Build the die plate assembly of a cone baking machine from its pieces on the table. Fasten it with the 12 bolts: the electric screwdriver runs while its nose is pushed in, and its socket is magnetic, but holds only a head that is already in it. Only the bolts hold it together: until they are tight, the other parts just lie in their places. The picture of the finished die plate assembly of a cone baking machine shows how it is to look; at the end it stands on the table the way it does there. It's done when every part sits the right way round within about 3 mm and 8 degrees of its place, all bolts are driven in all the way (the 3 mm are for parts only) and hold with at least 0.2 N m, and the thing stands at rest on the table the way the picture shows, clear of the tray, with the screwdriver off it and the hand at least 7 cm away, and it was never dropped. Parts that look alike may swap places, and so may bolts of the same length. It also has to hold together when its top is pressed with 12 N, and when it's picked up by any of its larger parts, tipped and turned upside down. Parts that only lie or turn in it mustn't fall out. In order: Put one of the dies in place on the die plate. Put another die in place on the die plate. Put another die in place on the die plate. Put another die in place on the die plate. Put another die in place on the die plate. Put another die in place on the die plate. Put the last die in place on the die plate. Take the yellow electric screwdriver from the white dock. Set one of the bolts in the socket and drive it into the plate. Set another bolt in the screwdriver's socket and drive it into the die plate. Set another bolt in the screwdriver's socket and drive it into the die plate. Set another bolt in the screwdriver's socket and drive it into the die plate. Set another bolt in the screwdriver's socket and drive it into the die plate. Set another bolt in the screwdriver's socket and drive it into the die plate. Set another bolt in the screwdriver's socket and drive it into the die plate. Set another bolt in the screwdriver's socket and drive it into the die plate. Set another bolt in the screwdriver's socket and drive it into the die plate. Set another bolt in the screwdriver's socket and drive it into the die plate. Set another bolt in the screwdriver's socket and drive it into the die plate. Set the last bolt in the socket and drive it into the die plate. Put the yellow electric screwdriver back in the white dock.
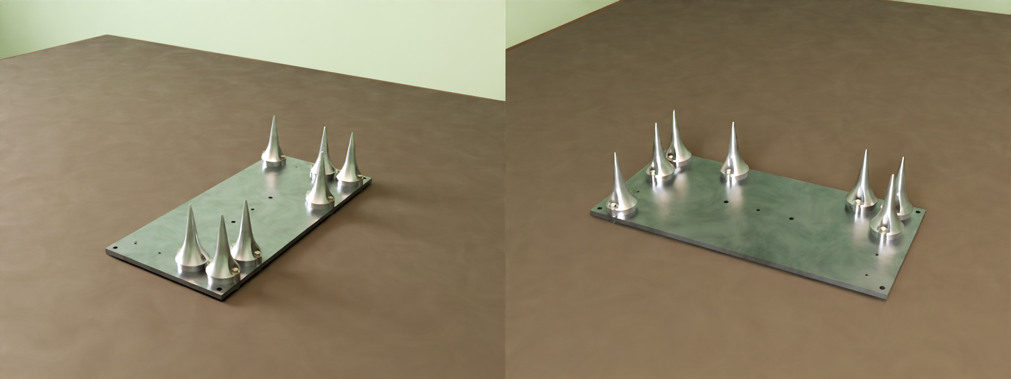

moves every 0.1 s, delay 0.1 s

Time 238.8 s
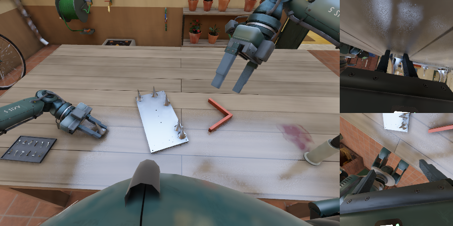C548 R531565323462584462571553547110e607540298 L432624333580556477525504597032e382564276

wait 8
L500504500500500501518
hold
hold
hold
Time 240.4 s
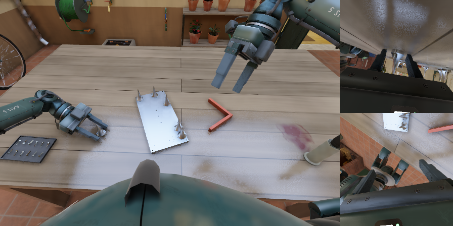C548 R531565323462584462571553546110e607540298 L432624333579556477525504597050e382563276

L501478500503501505500
L501478499506503509500
L502481498509505513500
L503485498512507518500
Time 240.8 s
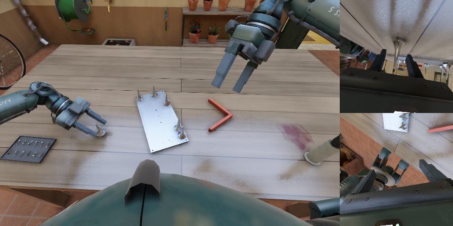C548 R531564323462584462571553546110e607540298 L433616332573565479527501596050e377556273

L503488497514509522500
L503490497514511524500
L503491497514511525500
L503490497513512525500
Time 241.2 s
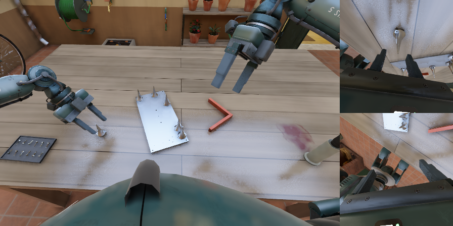C548 R531565323462584462571553546110e607540298 L434611331550585485539494592050e375548272

L503490497511512525500
L502490498508511523500
L502492498506509519500e511483514
L501494499504506513500
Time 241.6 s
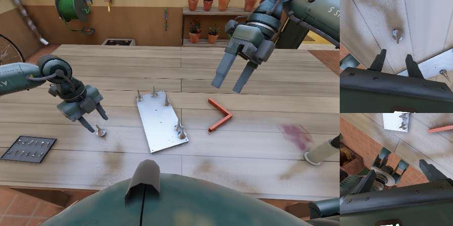C548 R531565323462584462571553546110e607540298 L435607330515599495556496583050e378540277

L500496499503504508500
hold
hold
hold
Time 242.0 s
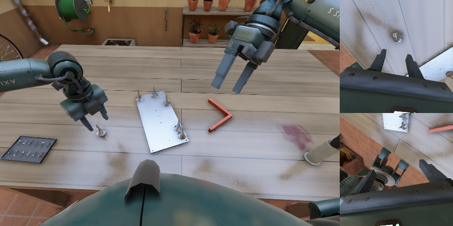C548 R531565323462584462571553546110e607541298 L435605330502600499561500579050e380537279

hold
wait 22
L500499500500502501500
L499498500500507501500
L497496502500514500500
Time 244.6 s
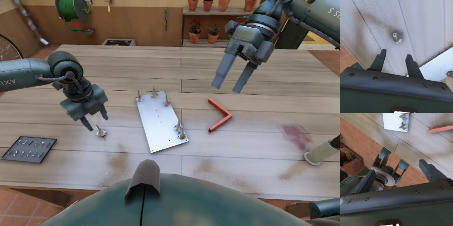C548 R531565323462584462571553546110e607541298 L435605330501600499565500576050e381537280

L494495504500523500500
L493497505500532500500
L493502505500539500500
L494509505499543500500
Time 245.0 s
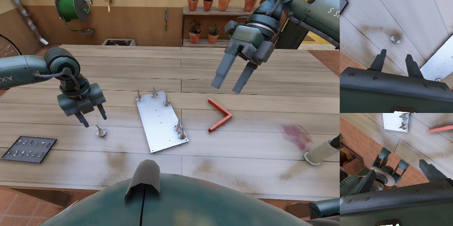C548 R531565323462584462571553546110e607541298 L433604331501600498587500549050e380537279

L496516503500545500500
L497521502500546500500e501506502
L497524501500546500500
L498525502500543500500
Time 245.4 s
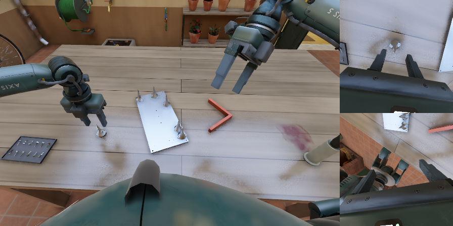C548 R531565323462584462571553546110e607541298 L432612332499600497599500486050e380540279

L498526502500538500500
L499524502500531500500
L499523501500521500500
L499519501501512500500
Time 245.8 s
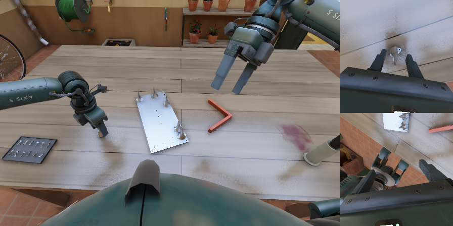C548 R531566323462584462571553546110e607541298 L431622332498600498580500440050e381545281

L499514500
L499508500
L500504500500500500500
hold
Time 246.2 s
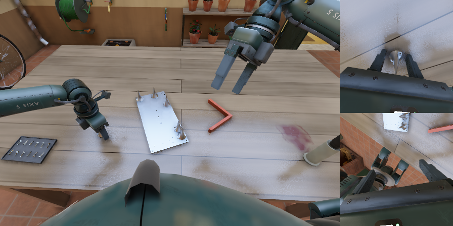C548 R531566323462584462571553546110e607541298 L431627333498600498575500434050e382547281

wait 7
L500500500
hold
L499499499
L499498500500500500493
hold
L500499500500500500493
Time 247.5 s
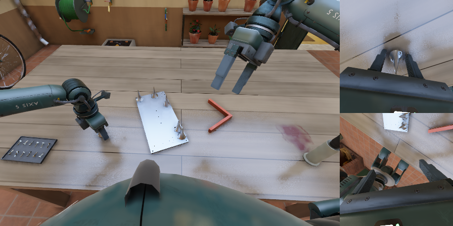C548 R531566323462584462571553546110e607541298 L430627332498600498575500434044e382547281

L500500500500500500493
hold
L500500500500500500493
hold
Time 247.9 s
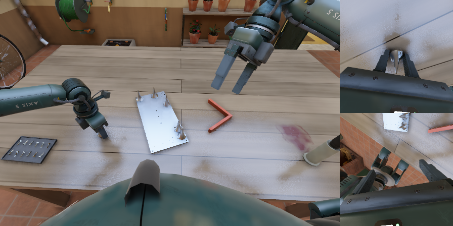C548 R531566323462584462571553546110e607541298 L430627332498600498575500434032e382547281

L500500500500500500493
hold
L500500500500500500493
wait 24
R498500499500500501500 L500499500
R494500498498500502500 L500494500
R487501497496500504500 L501488500501500499500
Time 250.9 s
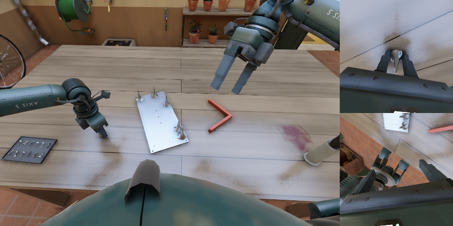C548 R531566322461584462570554546110e607541298 L430627332498600498575500434032e382547281

R478500496493500507500 L504480500502502498500
R469499494489500510500 L508472499503504496500
R462499492487500512500 L514463500505505493500
R457499491485500514500 L519459500508507490500
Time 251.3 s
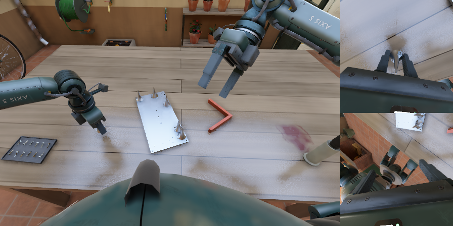C548 R520565320452574452564567539110e604544301 L433617332502600502573500432032e380544279

R455498491485500514500 L524456501510509488500
R454498492485500515500 L526454501512510488500
R455498492485500515500 L527453501513510488500
R456499492484500515500 L527453499514510487500e492489487
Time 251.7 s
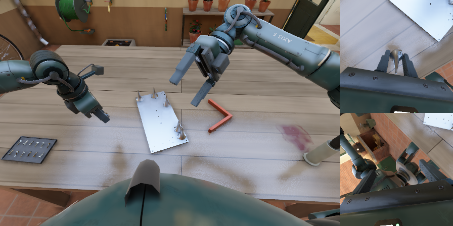C548 R499563317439547436545587520110e592554308 L444596332522596518562500422032e375539272

R457498493484501515500 L528453500514510487500
R457497494485501514500 L528453500515510488500
R456497494485500514500 L528454500515510489500
R458497494485500514500 L525456500515509490500
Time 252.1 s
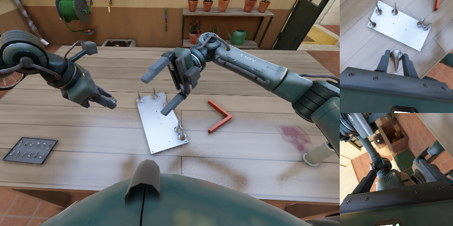C548 R483563315432522430528596502110e584562310 L454580332539587531552507415032e373537269

R464499494487501512500 L522462500513507491500
R472499495490501510500 L518469500511505493500
R481499497493500507500 L512478500508504495500
R489500499496500504500 L506487500505502497500
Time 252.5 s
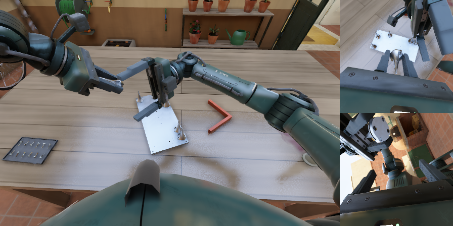C548 R470562313430498428512598485110e571572311 L463565332552575541545517412032e372536267

R495500500 L503495500
hold
hold
hold
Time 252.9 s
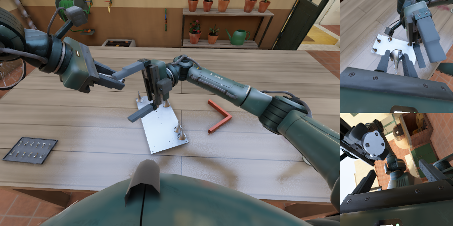C548 R468562313430495428510598483110e568574311 L464563332554573542544518412032e372536267

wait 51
R500497500
R500493499
R500486500
R499479500
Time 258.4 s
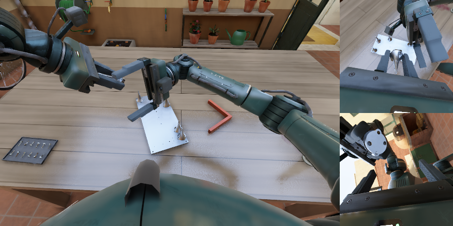C548 R468561313430495428510598483110e568574311 L464563332554573542544518412032e372536267

R499470500
R499463499
R500463499
R501467499
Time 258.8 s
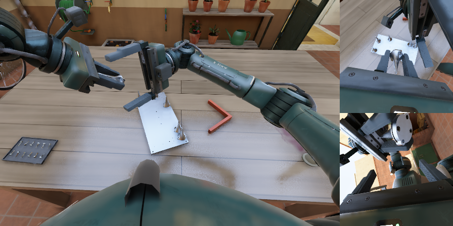C548 R467549313430495428510598483110e568569313 L464563332554573542544518412032e372536267

R501475500
R500484500
R499492499
R500496499
